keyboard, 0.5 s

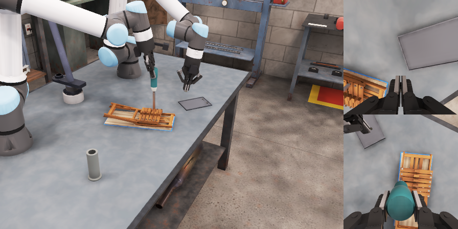R -67 542 1296, 24 97 1, -3 1 -100, 34. L 93 656 1393, -18 98 -11, 98 19 10, 2. Camera 772, 2 51 86, 100 -3 0

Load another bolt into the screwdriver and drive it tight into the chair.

R> f1 w1 x34 L> d12 r21 s55 k24 e17 l1 x2
